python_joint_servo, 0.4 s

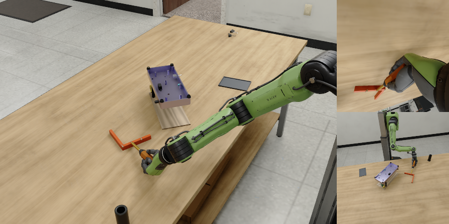R joints 0 45 91 -81 -59, 392 -597 48, -16 -96 -23, 51 12 -85, 21, tips 15 29 124, 23 64 125, 6 67 125, -10 43 56. Torso joints 663. Base. Camera 951 193 937, -53 -62 -58, -75 67 -4
arm.servo_j([-0.004, 0.787, 1.590, -1.408, -1.029])
arm.gripper.move(0.021)
arm.move_thumb(0.015, 0.029, 0.124)
arm.move_index(0.023, 0.064, 0.125)
arm.move_middle(0.006, 0.067, 0.125)
arm.move_ring(-0.010, 0.043, 0.056)
torso.move(0.663)
base.move(0.000, 0.000, 0.000)

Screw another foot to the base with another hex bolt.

arm.servo_j([-0.011, 0.795, 1.574, -1.381, -1.018])
arm.gripper.move(0.007)
arm.move_thumb(0.017, 0.058, 0.113)
arm.move_index(0.021, 0.049, 0.120)
arm.move_middle(0.006, 0.050, 0.117)
